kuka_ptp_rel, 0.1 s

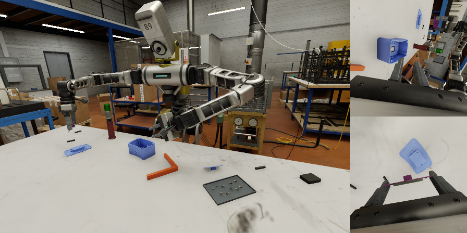R joints 81 74 -84 99 -95 85 69, 428 -404 137, 5 -2 -100, 69 72 2, 95. L joints 74 61 -100 109 -32 42 -9, 364 87 136, -11 -90 -43, -19 -40 90, 25. Torso joints 379. Base. Camera 934 492 406, -86 -44 -28, -44 90 -5

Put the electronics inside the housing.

R: PTP_REL {A1 -0.12, A2 -1.09, A3 0.85, A4 1.49, A5 2.36, A6 0.71, A7 5.96}
R: GRIP(85.1)
L: PTP_REL {A1 -3.36, A2 -1.96, A3 2.19, A4 1.22, A5 3.04, A6 -3.67, A7 -1.39}
